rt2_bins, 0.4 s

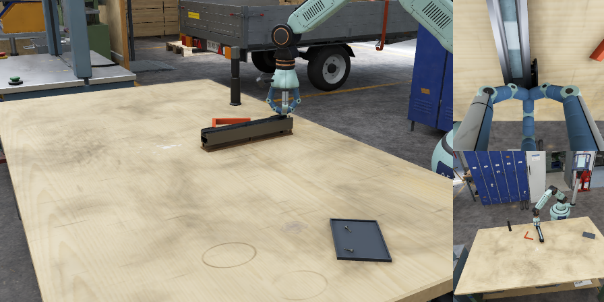R 318 -445 60, 0 0 -100, -50 -87 0, 0, tips 0 -8 132, 8 4 131, -6 4 131. Base. Camera 1168 827 489, -42 -84 -34, -89 45 -1

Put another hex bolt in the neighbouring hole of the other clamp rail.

0 128 128 128 128 128 128 242 128 122 129 135 132 131 125 131 128 128 128 128
